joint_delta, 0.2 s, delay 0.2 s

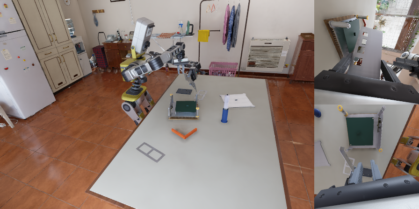R joints 114 13 -90 88 -66 97 -40, 404 3 317, 0 0 -100, -90 -44 0, 24. L joints 53 52 -56 90 -42 67 6, 448 116 203, -10 -95 -29, -12 -28 95, 82. Torso joints 370. Base. Camera 818 -1332 873, -38 77 -52, 92 39 -9

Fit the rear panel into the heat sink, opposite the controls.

L466414509526586518507488
